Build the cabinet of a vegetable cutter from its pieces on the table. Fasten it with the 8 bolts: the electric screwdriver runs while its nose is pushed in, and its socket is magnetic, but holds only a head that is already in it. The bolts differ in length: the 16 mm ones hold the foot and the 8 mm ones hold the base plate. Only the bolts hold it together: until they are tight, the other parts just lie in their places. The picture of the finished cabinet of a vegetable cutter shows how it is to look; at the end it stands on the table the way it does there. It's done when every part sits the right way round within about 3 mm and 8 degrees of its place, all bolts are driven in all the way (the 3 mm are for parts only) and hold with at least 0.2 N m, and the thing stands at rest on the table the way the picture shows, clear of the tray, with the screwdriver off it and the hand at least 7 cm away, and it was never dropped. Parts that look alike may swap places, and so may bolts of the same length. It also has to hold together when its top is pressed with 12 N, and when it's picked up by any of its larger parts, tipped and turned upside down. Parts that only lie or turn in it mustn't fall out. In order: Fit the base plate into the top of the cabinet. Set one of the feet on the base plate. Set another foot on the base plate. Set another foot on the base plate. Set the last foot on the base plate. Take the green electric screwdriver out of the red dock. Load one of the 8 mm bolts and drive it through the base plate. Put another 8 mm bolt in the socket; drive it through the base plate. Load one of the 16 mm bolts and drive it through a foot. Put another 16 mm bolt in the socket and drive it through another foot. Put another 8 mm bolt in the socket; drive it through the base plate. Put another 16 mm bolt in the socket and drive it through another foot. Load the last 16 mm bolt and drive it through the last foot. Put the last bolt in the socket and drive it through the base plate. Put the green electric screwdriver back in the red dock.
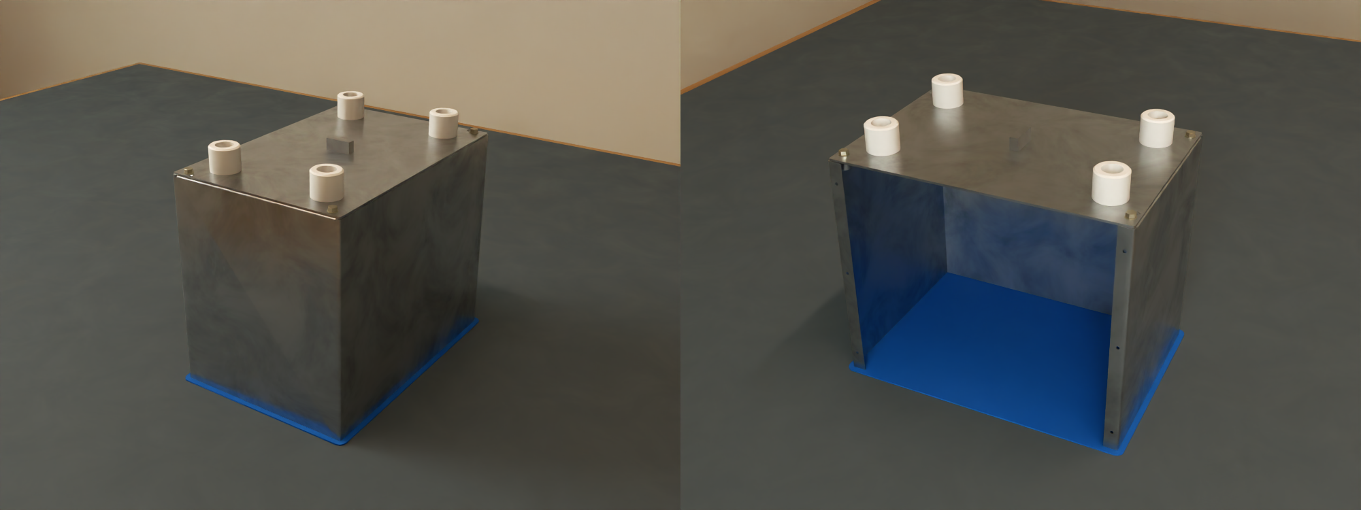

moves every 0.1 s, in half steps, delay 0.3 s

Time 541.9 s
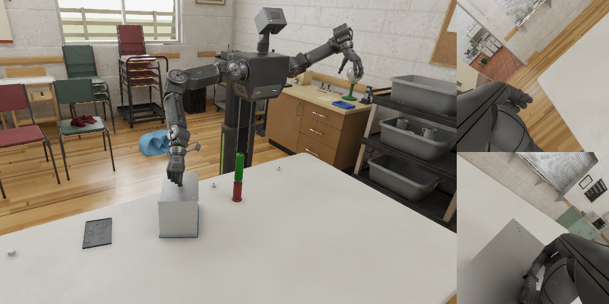C526 R466657491501599483504483402000t515531590i516545591m506538553r491536547l482535543e450581586 L651566611500600500447500585080t513510603i518411604m503410605r489410602l476412586e668540700

hold
R500496503500500500500
R500496503503500500500
R499496501506500500500
R499498501510502501500
R497498503513502501500
R497498503516502501500
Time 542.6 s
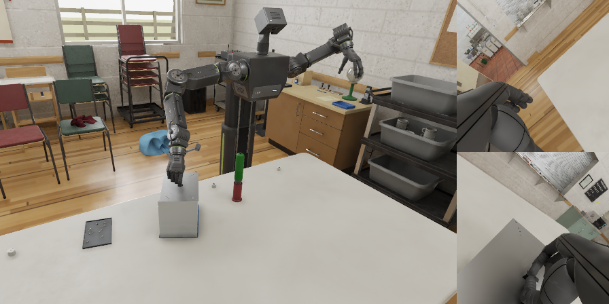C526 R466657491501599483503483401000t515531591i516545591m506538553r491536547l482535543e450581586 L651566611500600500447500585080t513510603i518411604m503410605r489410602l476412586e668540700

R497500503516502501500
R497500503516502501500
R497500503516502501500
R497500503513502501500
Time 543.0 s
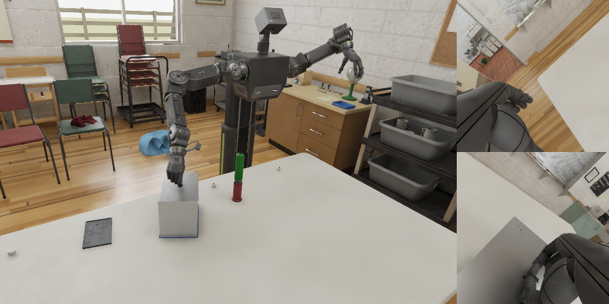C526 R466657491501599490503490401000t515531591i516545591m506538553r491536547l482535543e451582585 L652566611500600500447500585080t513510603i518411604m503410605r489410602l476412586e668540700

R497500506510502501500
R497500506506500500500
hold
hold
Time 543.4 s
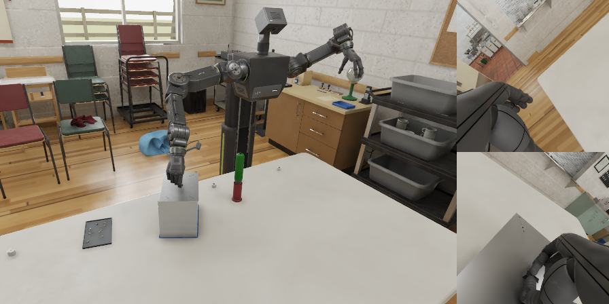C526 R466657492500600498502498400000t515531591i516545591m506538553r491536547l482535543e452584584 L652566611500600500447500585080t513510603i518411604m503410605r489410602l476412586e668540700

hold
hold
hold
hold
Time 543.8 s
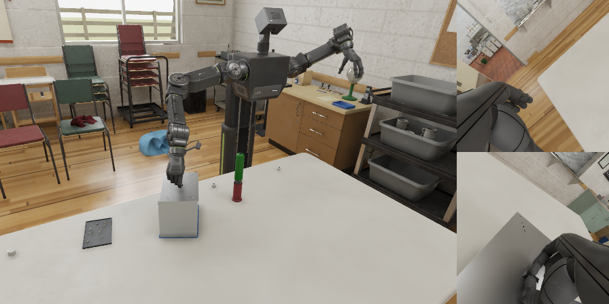C526 R466657492500600501502501400000t514531590i516546591m506538553r491536547l482535543e452585583 L652566611500600500447500585080t513510603i518411604m503410605r489410602l476412586e668540700

hold
R496502504t501508495i501493496
Rt500499500i500499500
Ri500501500
Rt500498500i500502500
Rt500498500i500502500
Rt500497500i500503500
Rt500495500i499506500m500499504r500498502l500498502
Rt500496500i499505500m500499506r500499503l500499502
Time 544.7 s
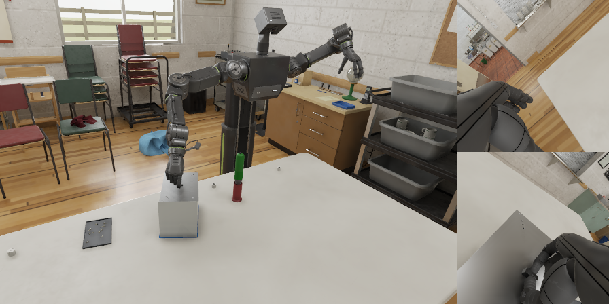C526 R465658492500600501501501400000t515530590i516548591m506538553r491536547l482535543e452585583 L651566611500600500447500585080t513510603i518411604m503410605r489410602l476412586e668540700

Rm500499506r500498506l500498505
Rm500500505l500500503
Rm500500504r500500503
Rr500500502l501500501
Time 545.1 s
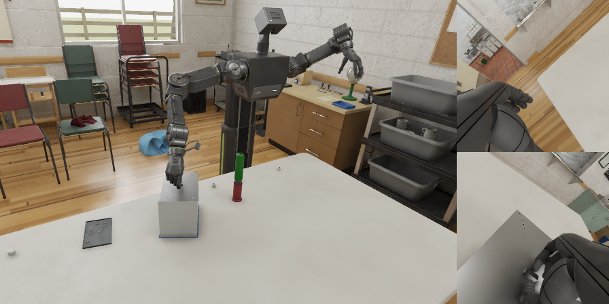C526 R465658492500600501501501400007t515525590i515553591m506536557r492535549l482534545e453585583 L651566611500600500447500585080t513510603i518411604m503410605r489410602l476412586e668540700

Rr500500502l501499503
Rl500500501
R501492501l500500501
R501486501l500500501
R501476501
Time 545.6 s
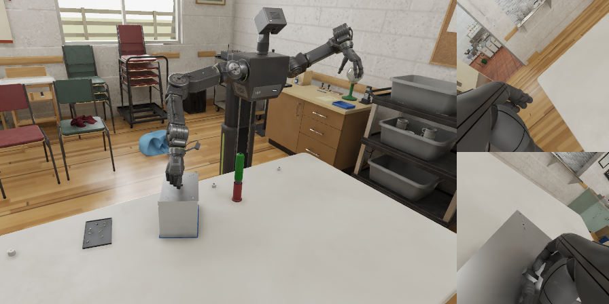C526 R465658492500600501502501400008t515525590i515554591m506536562r492534555l482533549e453585583 L651566611500600500447500585080t513510603i518411604m503410605r489410602l476412586e668540700

R500470503
R500468503
R500474503
R500482503
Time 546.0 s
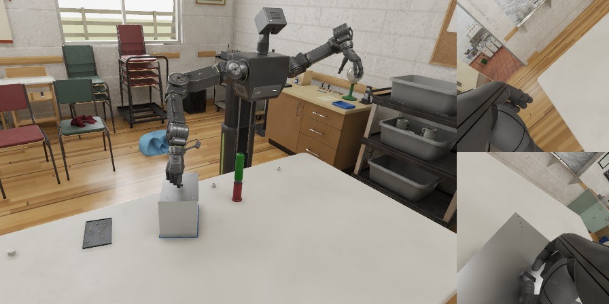C526 R465656492500600501502501400008t515525590i515554591m506536562r492534555l482533550e452584583 L651566611500600500447500585080t513510603i518411604m503410605r489410602l476412586e668540700

hold
hold
hold
hold
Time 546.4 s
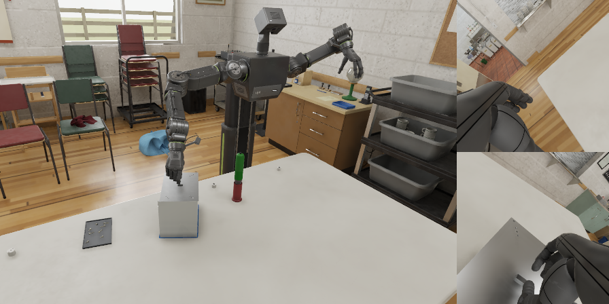C526 R465652492500600501501501400008t515525590i515554591m506536562r492534555l482533550e452582584 L651566611500600500447500585080t513510603i518411604m503410605r489410602l476412586e668540700

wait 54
R501500504500498500500
R503504503500496500500
R503514503500492500500
R504522504500488500500
R504526504
R501522504500492500500
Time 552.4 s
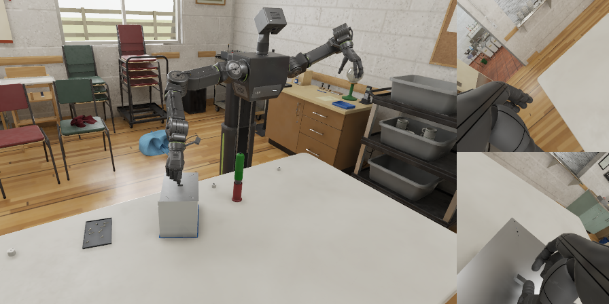C526 R465652492500600501503501400008t515525590i515554591m506536562r492534555l482533550e452582584 L651566611500600500447500585080t513510603i518411604m503410605r489410602l476412586e668540700

R500518503
R500512503
R500508503
R500504503
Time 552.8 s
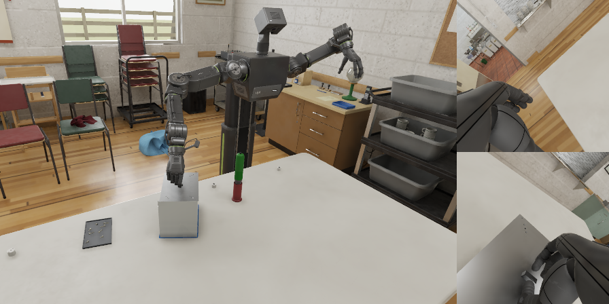C526 R466657492500600502508502400008t515525590i515554591m506536562r492534555l482533550e452584583 L651566611500600500447500585080t513510603i518411604m503410605r489410602l476412586e668540700

hold
Ri500500501
hold
hold
hold
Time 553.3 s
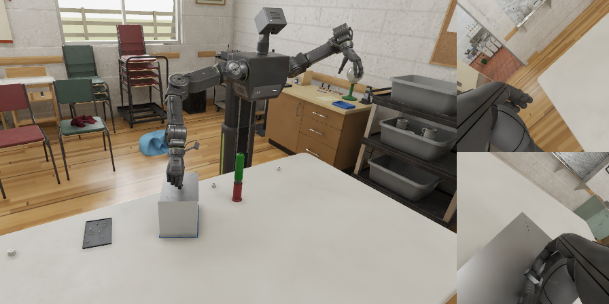C526 R466658492500600501509501400007t515525590i515554591m506536562r492534555l482533550e453586583 L651566611500600500447500585080t513510603i518411604m503410605r489410602l476412586e668540700

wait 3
Rt500504500i500496501
hold
Rt500504500i500496501
Ri501496500
Rt500502500i501496500
Rt500502500i500496501
R501502504t500503500i500501501
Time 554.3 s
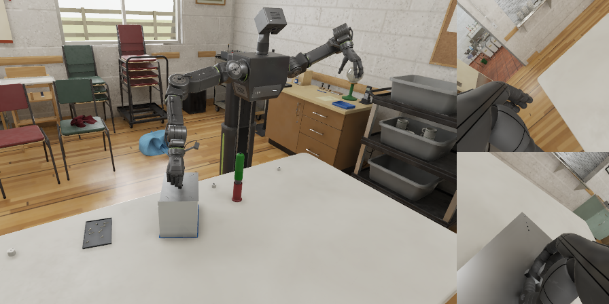C526 R466658492500600501509501400002t515528590i515550591m506536562r492534555l482533550e453586583 L651566611500600500447500585080t513510603i518411604m503410605r489410602l476412586e668540700

Rt500504500
R501504504t500502499i500498499
R500504503t501507496i501491496m500500498r500500498l500500498
Rt502512492i503485491m500500497
Rt502514491i503484490r500500497l501500498
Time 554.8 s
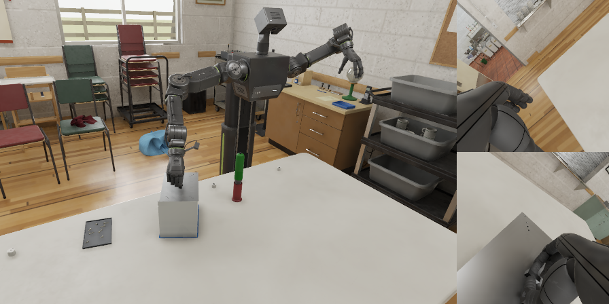C526 R466658492500600501509501400000t515531591i516547591m506536562r492534555l482533550e453585583 L651566611500600500447500585080t513510603i518411604m503410605r489410602l476412586e668540700

Rm500500497l501501498
R500504506500500500500r500500498
R501504504m500500497r500500498l500500498
Rr500500498l500500498
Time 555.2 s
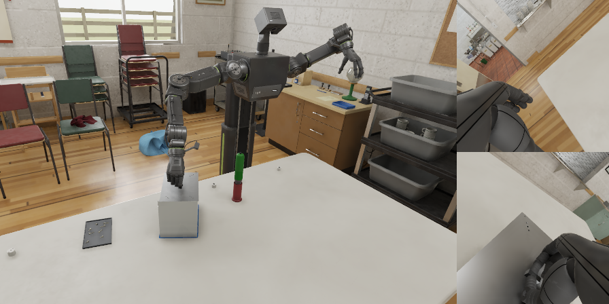C526 R466658492500600501509501400000t515532590i516546591m506536559r492534552l482533548e453586583 L651566611500600500447500585080t513510603i518411604m503410605r489410602l476412586e668540700

Rm500500497r500500498
Rr500500498l500500498
Rm500500498r500501498
Rm500501498l500501498
Rr500501499
Rr500501499
Rl500501499e500512503
hold
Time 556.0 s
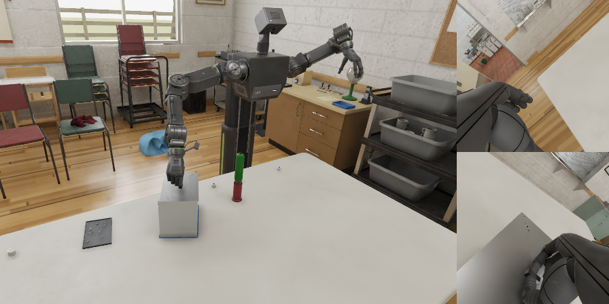C526 R466658492501600501509501400000t515532590i516546591m506537553r492535548l482534544e453586583 L651566611500600500447500585080t513510603i518411604m503410605r489410602l476412586e668540700

hold
hold
hold
hold
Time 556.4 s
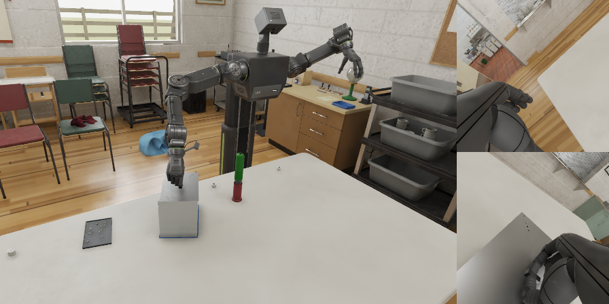C526 R466658492501600501509501400000t515532590i516546591m506537553r492536547l482535543e453586583 L651566611500600500447500585080t513510603i518411604m503410605r489410602l476412586e668540700

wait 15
R501504504500500500500
R501504504497500500500
R500502506494500500500
R500502506489500500500t502515491
R501500504484500499500
R501498504482500499500
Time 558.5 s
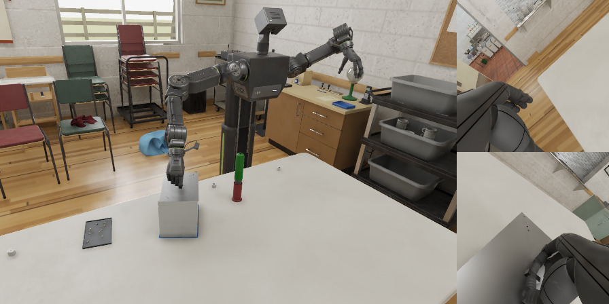C526 R466658492501600500508500400000t515532590i516546591m506537553r492536547l482535542e453587584 L651566611500600500447500585080t513510603i518411604m503410605r489410602l476412586e668540700

R500498503482500499500i503485490
R500496503482500499500
R500496503483500497500i503485489
R500496503484500499500
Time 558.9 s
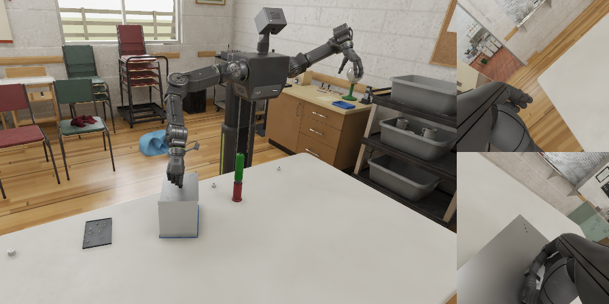C526 R466658492501600493508493401000t515532590i516546591m506537553r492536547l482535542e451584585 L651566611500600500447500585080t513510603i518411604m503410605r489410602l476412586e668540700

R500494503487500499500
hold
R497494503496502499500
R497494503499504499500
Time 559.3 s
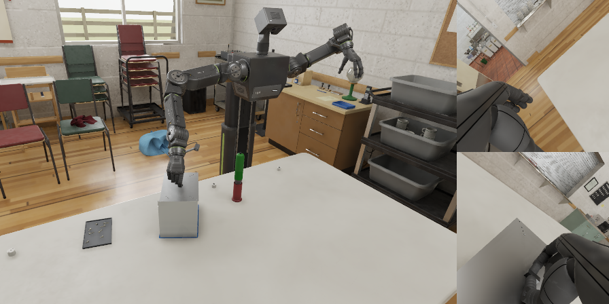C526 R466658492501599483508483402000t515532590i516546592m506537553r492536547l482535542e450582586 L652566611500600500447500585080t513510603i518411604m503410605r489410602l476412586e668540700

R500498503500500500500
R501496501500502500500
Ri504484488
hold
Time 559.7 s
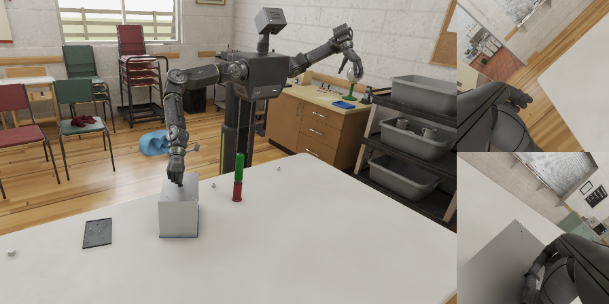C526 R466658492502598480507480402000t515532590i516546592m506537553r492536547l482535542e450581586 L651566611500600500447500585080t513510603i518411604m503410605r489410602l476412586e668540700

hold
R500496503
hold
hold
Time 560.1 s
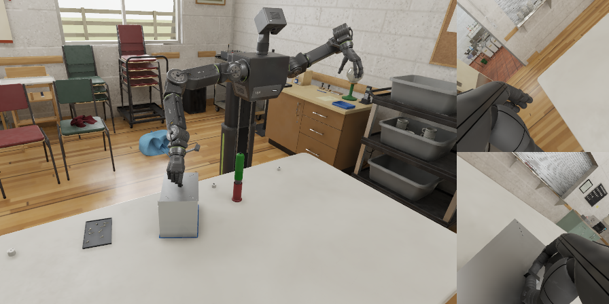C526 R466658492502598481506481402000t515532590i515546592m506537553r492536547l482535542e450581586 L651566611500600500447500585080t513510603i518411604m503410605r489410602l476412586e668540700

hold
hold
hold
hold
hold
Ri504484487
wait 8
Rt502514491
hold
hold
hold
R500496503497502500500
R500496503500502500500
R501496501503502500500
R501496501506500500500
hold
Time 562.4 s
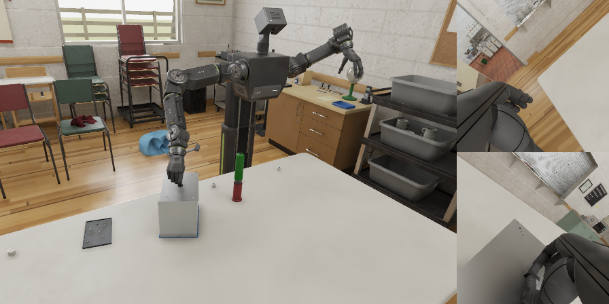C526 R466658492501598481506481402000t515531590i516546592m506537553r492536547l482535542e450581586 L651566611500600500447500585080t513510603i518411604m503410605r489410602l476412586e668540700

R499494501497500500500
R499494501492500500500
R499494504487500499500
R501498504500500500500
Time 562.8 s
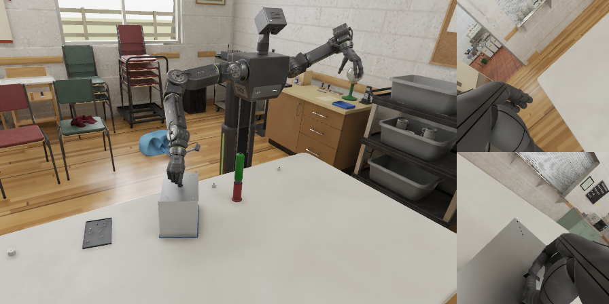C526 R466658492501599483505483402000t515531590i516546592m506537553r492536547l482535542e450581586 L651566611500600500447500585080t513510603i518411604m503410605r489410602l476412586e668540700

hold
hold
hold
hold
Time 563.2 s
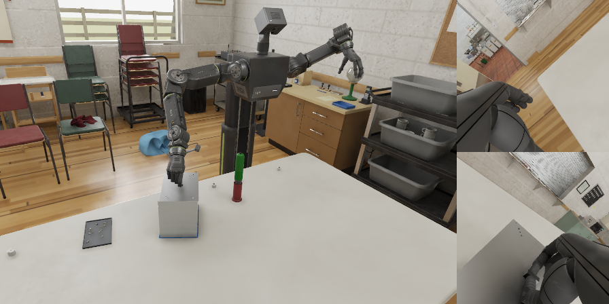C526 R466658491501598479505479402000t515531590i516545592m506537553r492536547l482535542e450581586 L652566611500600500447500585080t513510603i518411604m503410605r489410602l476412586e668540700

hold
hold
Rt502515492
hold
hold
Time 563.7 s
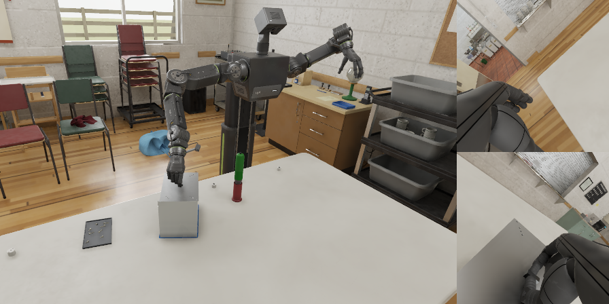C526 R466658491501598482505482402000t515531590i516545592m506537553r492536547l482535542e450581586 L651566611500600500447500585080t513510603i518411604m503410605r489410602l476412586e668540700

hold
Ri504484487
hold
hold
hold
hold
hold
hold
Ri504484486
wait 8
R500498503500500500500
R500496503501500499500
Rt501515492
R501496504496500499500
R500494503492500500500
R500494503487500499500
R500494503487500499500
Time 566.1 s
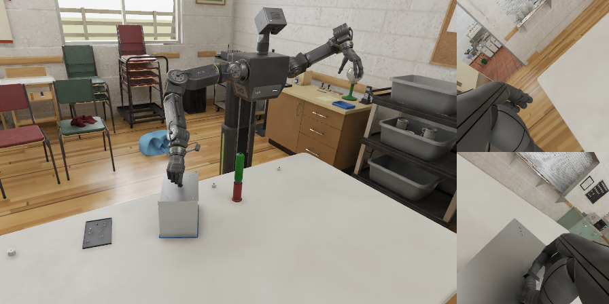C526 R466658491502599483505483402000t515531591i516545592m506537553r492536547l482535542e450581586 L651566611500600500447500585080t513510603i518411604m503410605r489410602l476412586e668540700

R500494503487498499500
R500498503501500501500
hold
hold
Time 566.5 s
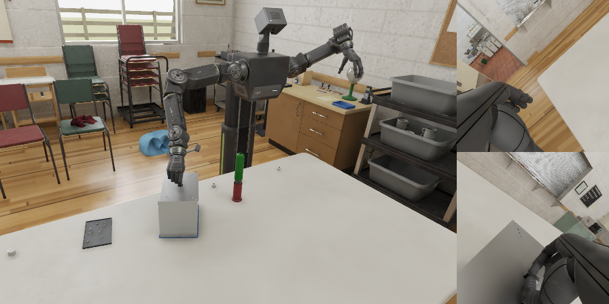C526 R466657491502597477505477403000t515531591i516545592m506537553r492536547l482535542e450581586 L651566611500600500447500585080t513510603i518411604m503410605r489410602l476412586e668540700

hold
hold
hold
hold
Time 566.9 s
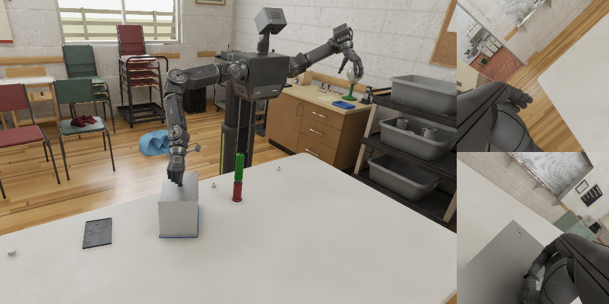C526 R466657491501598479505479402000t514531591i516545592m506537553r492536547l482535542e450581586 L651566611500600500447500585080t513510603i518411604m503410605r489410602l476412586e668540700

hold
hold
hold
hold
Rt502515492
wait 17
R500498503501500499500
R500498503504500499500
hold
hold
R500498503496500499500
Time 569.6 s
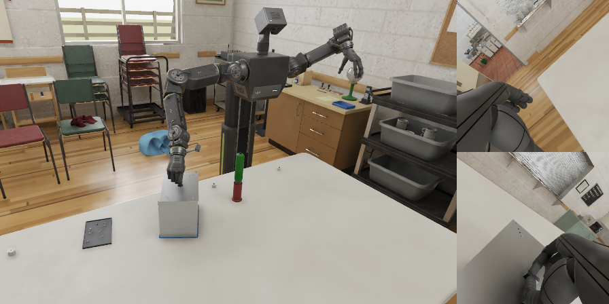C526 R466657491501598479504479402000t515531591i516545592m506537553r492536547l482535542e450581586 L651566611500600500447500585080t513510603i518411604m503410605r489410602l476412586e668540700

R500496503490500499500
R500496503487500499500
R500494503487498499500
hold
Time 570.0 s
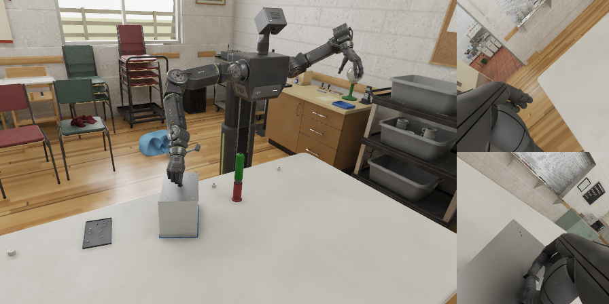C526 R466657491502598481504481402000t514531591i516545592m506537553r492536547l482535542e450581586 L651566611500600500447500585080t513510603i518411604m503410605r489410602l476412586e668540700

hold
R500496503
hold
hold
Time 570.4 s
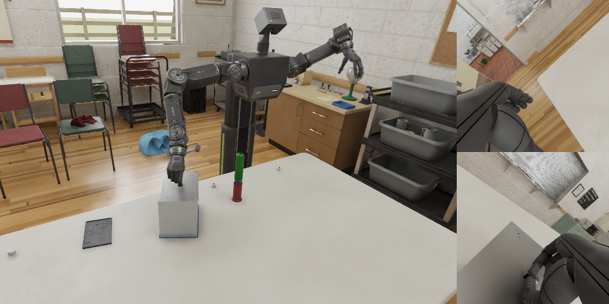C526 R466657491502597475504475403000t515531591i516545592m506537553r492536547l482535542e450580586 L651566611500600500447500585080t513510603i518411604m503410605r489410602l476412586e668540700

hold
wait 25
R500496503501500499500
R499496501506502500500
R499498501511500503500t502515491
